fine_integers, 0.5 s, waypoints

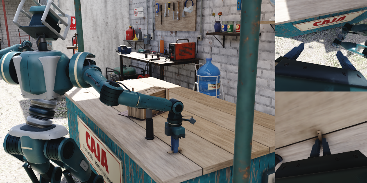R 21 -672 15, 0 0 -100, -76 -65 0, 11. L 392 323 273, 12 -33 -94, -94 -34 0, 109. Base. Camera -1184 -928 599, 91 33 -24, 33 -94 -3
2104,-67212,1497,-28497,13149,30,1060,39160,32294,27298,23807,-16692,4243,10901,0,0,0

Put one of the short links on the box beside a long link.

13920,-61787,15982,-27957,14129,-22,0,39159,32328,27297,23804,-16691,4248,10901,-15,-13,-5
